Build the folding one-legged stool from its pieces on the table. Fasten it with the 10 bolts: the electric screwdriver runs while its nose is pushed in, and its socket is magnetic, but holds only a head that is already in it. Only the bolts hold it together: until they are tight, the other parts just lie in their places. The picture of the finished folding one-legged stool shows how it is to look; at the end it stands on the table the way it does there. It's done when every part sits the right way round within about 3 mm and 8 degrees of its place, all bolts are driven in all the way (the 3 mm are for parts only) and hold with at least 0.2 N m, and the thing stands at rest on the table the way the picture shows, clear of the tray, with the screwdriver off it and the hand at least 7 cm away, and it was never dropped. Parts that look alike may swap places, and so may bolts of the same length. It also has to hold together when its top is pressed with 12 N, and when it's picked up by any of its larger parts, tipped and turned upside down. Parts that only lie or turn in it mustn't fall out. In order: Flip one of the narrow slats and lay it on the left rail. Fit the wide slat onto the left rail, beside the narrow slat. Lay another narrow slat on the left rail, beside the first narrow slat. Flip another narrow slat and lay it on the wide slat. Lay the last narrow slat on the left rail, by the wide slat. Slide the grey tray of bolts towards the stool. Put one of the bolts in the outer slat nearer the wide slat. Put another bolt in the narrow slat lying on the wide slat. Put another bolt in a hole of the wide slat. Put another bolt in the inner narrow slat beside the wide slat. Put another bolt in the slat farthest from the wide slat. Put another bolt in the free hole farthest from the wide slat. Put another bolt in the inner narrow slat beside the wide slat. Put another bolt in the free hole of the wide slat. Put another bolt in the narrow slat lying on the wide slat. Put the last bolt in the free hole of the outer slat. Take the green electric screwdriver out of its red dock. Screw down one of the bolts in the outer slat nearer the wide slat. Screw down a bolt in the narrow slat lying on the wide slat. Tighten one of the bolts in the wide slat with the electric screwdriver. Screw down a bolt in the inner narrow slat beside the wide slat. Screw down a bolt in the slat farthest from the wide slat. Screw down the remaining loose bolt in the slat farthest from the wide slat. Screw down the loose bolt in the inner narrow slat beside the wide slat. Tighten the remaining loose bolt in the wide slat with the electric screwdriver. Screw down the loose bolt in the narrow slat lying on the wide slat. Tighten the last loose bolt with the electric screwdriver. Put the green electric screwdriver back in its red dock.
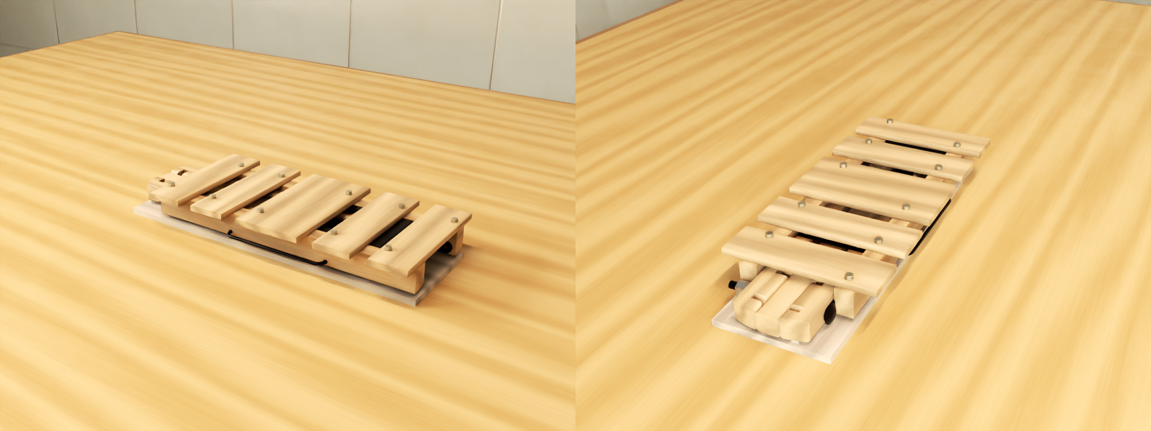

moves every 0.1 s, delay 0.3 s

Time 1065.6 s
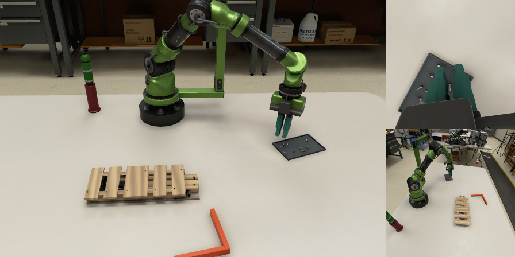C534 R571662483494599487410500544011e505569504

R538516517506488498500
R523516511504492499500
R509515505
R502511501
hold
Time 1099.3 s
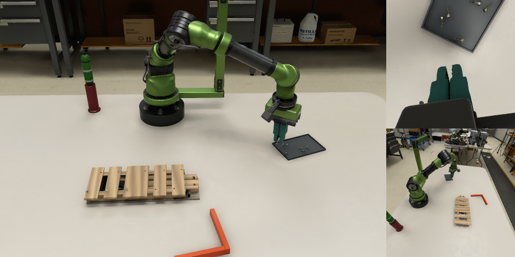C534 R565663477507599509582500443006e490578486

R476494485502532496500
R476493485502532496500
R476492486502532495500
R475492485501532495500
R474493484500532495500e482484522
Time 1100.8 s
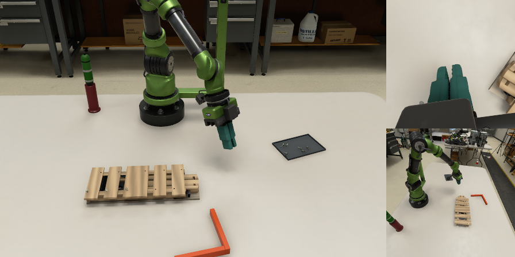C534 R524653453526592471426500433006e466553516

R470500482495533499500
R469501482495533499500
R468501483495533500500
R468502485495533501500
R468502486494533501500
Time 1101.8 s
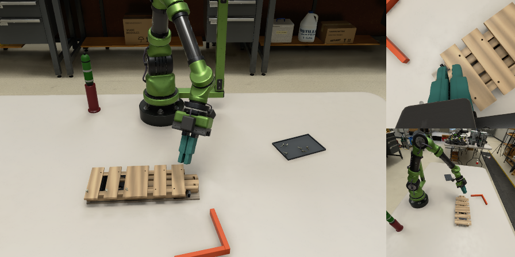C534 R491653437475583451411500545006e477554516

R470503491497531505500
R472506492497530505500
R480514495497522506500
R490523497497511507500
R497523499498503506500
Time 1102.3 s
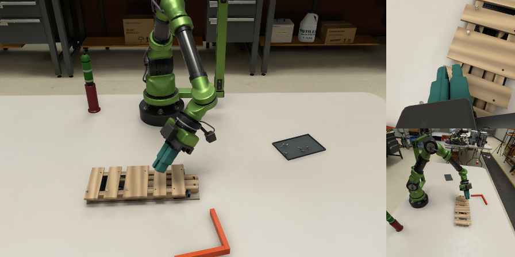C534 R474654431444577470452500588006e481561503

R500516499
R501509500
R500505500
hold
hold
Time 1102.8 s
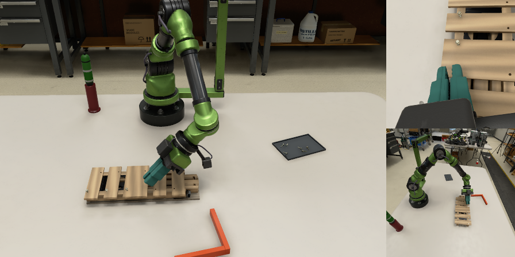C534 R468664430432571480472500596006e486569493

hold
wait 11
R500501500
R501503500
R502505500
R502504500
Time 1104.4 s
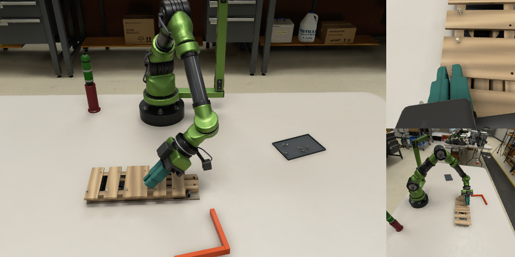C534 R468665430432571480471500596006e487570493

R501503500
R501502500
R501501500500500501500
R501500500499500504500
R501500500497500508500
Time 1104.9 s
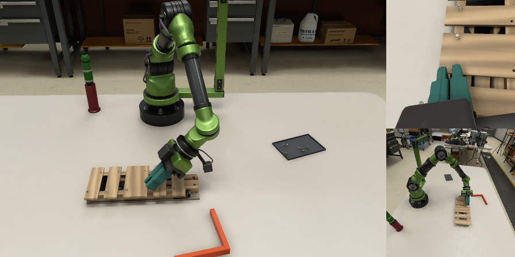C534 R469667430432571480471500596006e487571492

R502499500497500510500
R502499500497500512500
R502498501496500513500
R503499501496500513500
R503500501496500512500
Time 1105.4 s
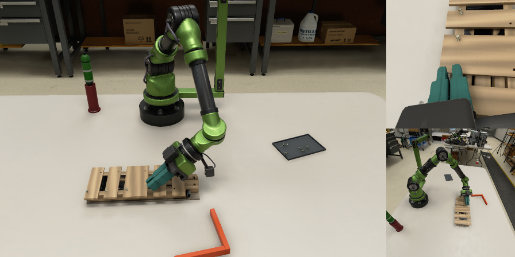C534 R469667430424562478471500596006e492573491

R502500501497500510500
R502500500498500505500
hold
hold
hold
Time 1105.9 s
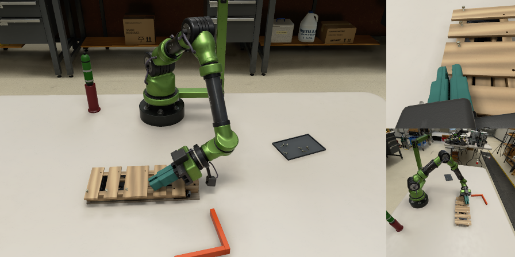C534 R470666430413542474472500596006e502580490

hold
hold
hold
R501500500500500500505
hold
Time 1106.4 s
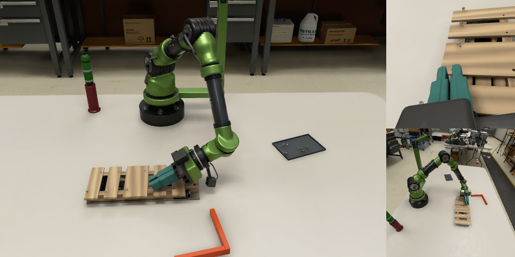C534 R470666430413542474472500596006e503581489

hold
hold
hold
hold
hold
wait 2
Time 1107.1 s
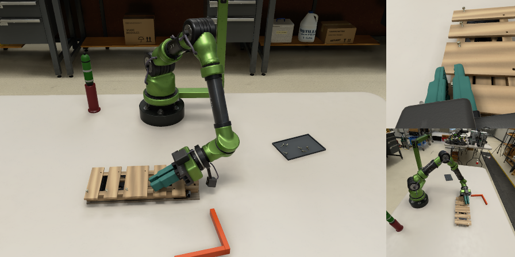C534 R471666430413542474472500596011e503581489

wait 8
R500493501501500498500
R501484501501500496500
R505476502503498489500
R511474503506496481500
R519478506508488481500
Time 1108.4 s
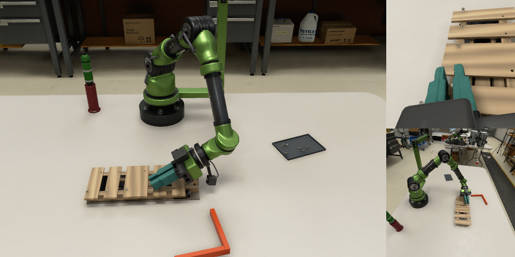C534 R471664430414544475472500596011e502580490

R526485508507477486500
R531492510505471491500
R532495510504469494500
R533497511504468496500
R532497511504468496500
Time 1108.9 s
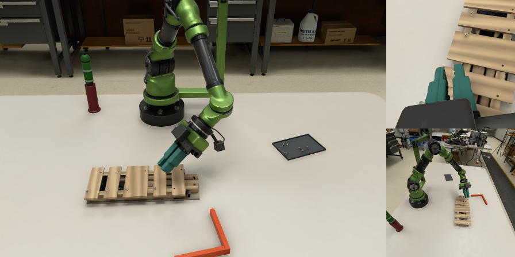C534 R480654433436568463449500586011e490563503

R532497512505469496500
R532498513506469497500
R532499513506469498500
R532499514506468498500
R532499515506468499500
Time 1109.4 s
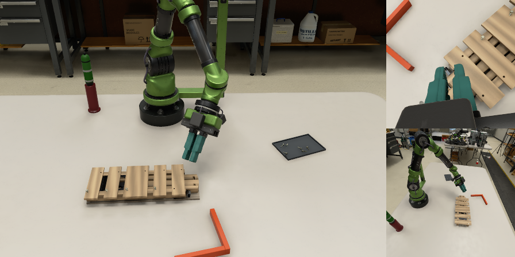C534 R497652439471575441410500544011e483554517

R531499515506469499500
R531500515506469500500
R530500515505469501500e489500498
R530501515505469502500
R529501515506470503500
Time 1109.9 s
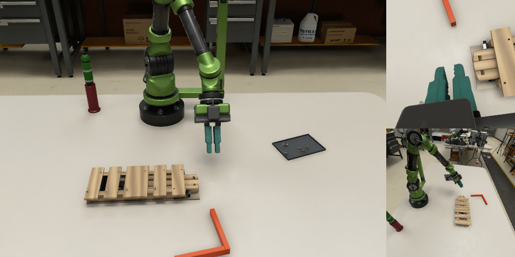C534 R514651447507582443401500487011e478551525

R530502516505469503500
R530503517505468503500
R529503518505467504500
R529503519504467505500
R528503519503467505500
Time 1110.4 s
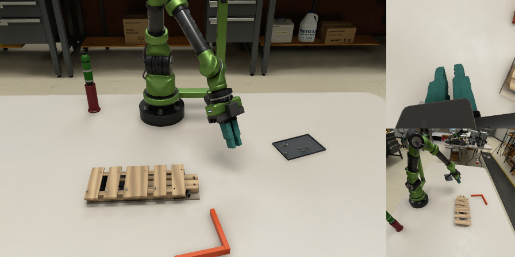C534 R530652455530587462423500437011e471552521

R526503519502468505500
R525504518502468505500
R525506517501468506500
R525507517500468506500
R525506518500468506500
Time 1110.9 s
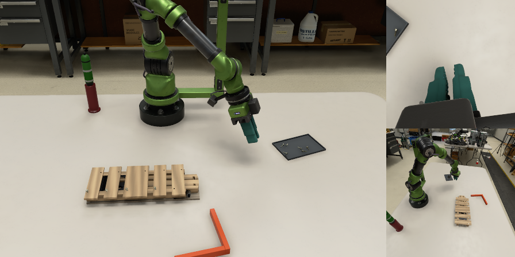C534 R545653465537592489471500404011e465559505

R525506517499468506500
R525508516498468506500
R525509515498469505500
R526508514497469505500
R525507514496468504500
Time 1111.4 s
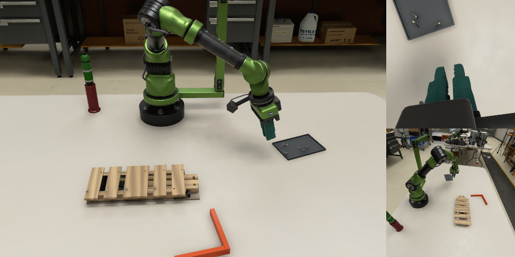C534 R558657474526596508530500405011e473569491

R525508515496468504500e532518495
R524508515496468504500
R524508516495468503500
R523508515494469502500
R524509513494469502500
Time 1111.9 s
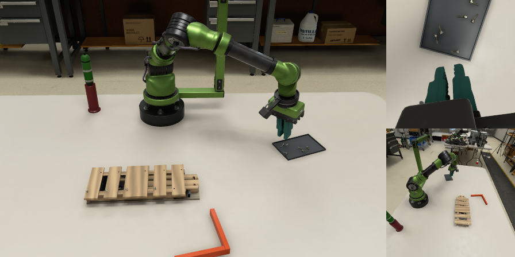C534 R571661482511599513578500437011e491579485

R526509513494468501500
R528510513494468500500
R526511511494471500500
R523513509495475500500
R516514506497483499500
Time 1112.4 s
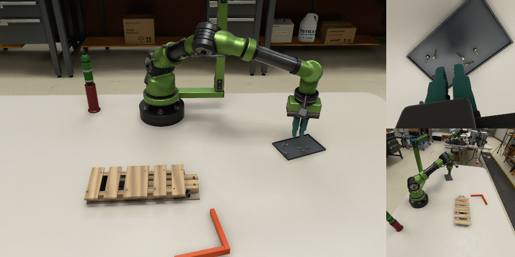C534 R585666489501600506600500491011e508586489

R507515503
R502512501e502508496
R501507501500500500500
hold
hold
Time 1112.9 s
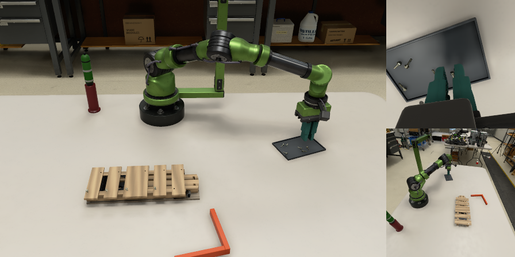C534 R593673493500600500598500522011e519593493

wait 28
R500502499500499500500
R500507496500497500500
R500511494500496500500
R499511495500497500500
R499508498
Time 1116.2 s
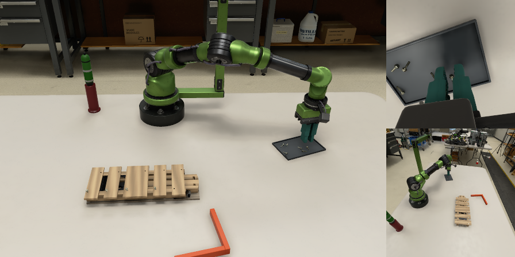C534 R593674493500600500597500523011e519594492

R500507499
R500505500
R500503500
hold
R500501500500499500497
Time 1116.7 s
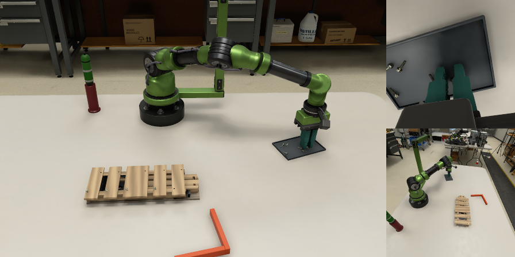C534 R593679491500600500596500526011e519597491

hold
hold
R500501500500500500497
hold
hold
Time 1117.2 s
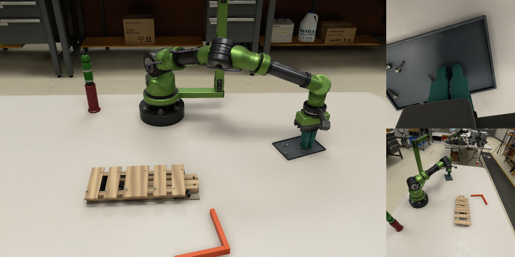C534 R593680491500600500596500527007e519597491

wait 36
R500498500
R501489501
R500479500500502500500
R495471497501509500500
R488470492503517500500
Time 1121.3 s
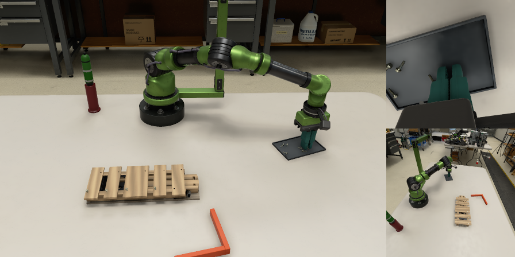C534 R593679491500600500596500527006e519597491

R481478490504524500500
R475487488505529500500e474488488
R473490487505531500500
R474490486505532500500
R475490487505531499500
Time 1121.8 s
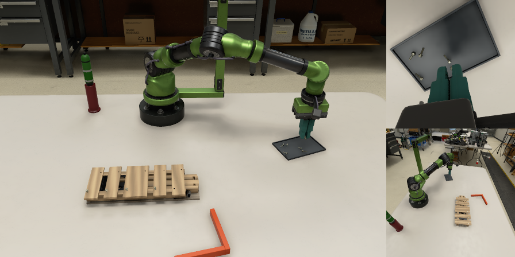C534 R587666488501600504600499500006e513589491

R475491488505531498500
R475492487504532498500
R476492486504532497500e468487497
R477493486504531497500
R476494485504531496500
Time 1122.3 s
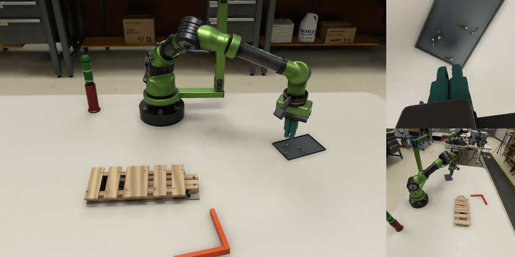C534 R573661481508599511583499445006e497581486

R476493486503531496500
R475493486502532496500
R476493485502532496500
R476494483501531496500
R476495482500531496500
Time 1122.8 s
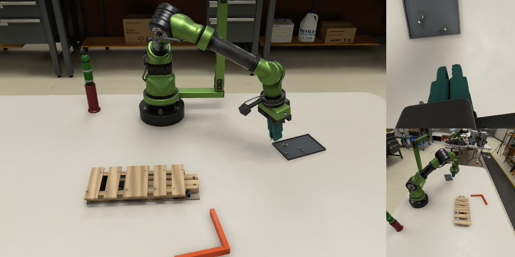C534 R561657473521597509539500408006e480573487

R476496482500532495500
R476495482500532495500e486484521
R476495483499531495500
R476496482498531496500
R474497482497532496500
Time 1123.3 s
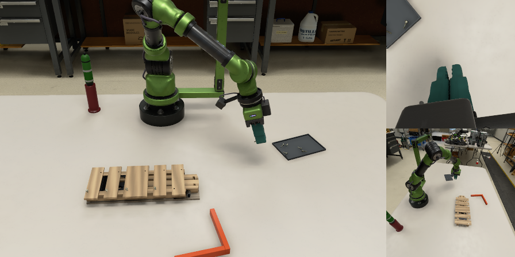C534 R548655464531595494481500402006e470564497

R474497483497532496500
R473498483497531497500
R474498484497531497500
R473498484496532497500
R472498483495532498500
